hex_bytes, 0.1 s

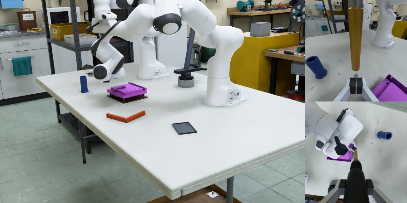R -274 235 1886, 1 100 0, -68 1 74, 34. L -273 424 1871, -2 24 97, 100 0 2, 2. Camera 555, -1 31 95, 100 4 0

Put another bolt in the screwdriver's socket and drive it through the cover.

80280183A800800800B2D800800800800800800FFF
